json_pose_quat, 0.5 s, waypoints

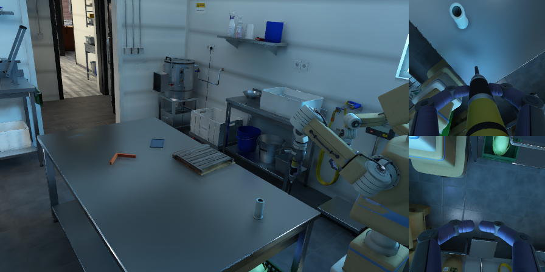R 400 -333 122, 1 0 -100, 100 9 1, 6, tips 0 -12 130, 0 11 130. L 415 98 218, 4 -3 -100, 82 -56 5, 24, tips 0 23 131, 0 -17 129. Base. Camera -288 1266 894, 71 -60 -37, -62 -78 7
{"right": {"position": [0.400, -0.333, 0.122], "rotation": [0.001, 0.673, 0.739, 0.003], "gripper": 0.006, "thumb": [0.000, -0.012, 0.130], "index": [0.000, 0.011, 0.130]}, "left": {"position": [0.415, 0.098, 0.218], "rotation": [0.023, 0.884, 0.467, 0.008], "gripper": 0.024, "thumb": [0.000, 0.023, 0.131], "index": [0.000, -0.017, 0.129]}, "base": [0.000, 0.000, 0.000]}

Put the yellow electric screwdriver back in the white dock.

{"right": {"position": [0.401, -0.333, 0.122]}, "left": {"position": [0.462, 0.245, 0.238], "rotation": [0.022, 0.884, 0.468, 0.008], "gripper": 0.009, "thumb": [0.000, 0.004, 0.122], "index": [0.000, 0.012, 0.103]}}
